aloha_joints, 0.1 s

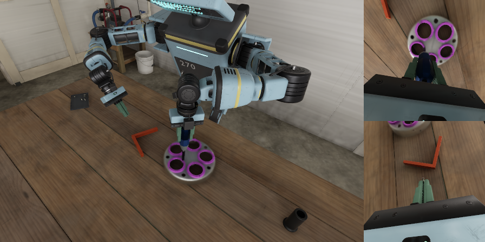R joints 111 55 -95 107 -70 52 -46, 488 -154 92, 0 62 -79, 100 -5 -4, 2. L joints 133 41 -102 100 -80 85 -76, 522 202 182, 1 0 -100, -71 70 -1, 33. Torso joints 377. Base. Camera 962 459 713, -63 -39 -67, -56 83 4
[2.325, 0.711, -1.773, 1.754, -1.403, 1.491, -1.333, 0.30, 1.932, 0.952, -1.655, 1.859, -1.215, 0.904, -0.797, 0.02, 0.377, 0.000, 0.000, 0.000]

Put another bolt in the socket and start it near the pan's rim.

[2.324, 0.712, -1.774, 1.753, -1.402, 1.490, -1.334, 0.00, 1.925, 0.861, -1.663, 1.861, -1.196, 0.793, -0.779, 0.00, 0.375, 0.000, 0.000, 0.000]
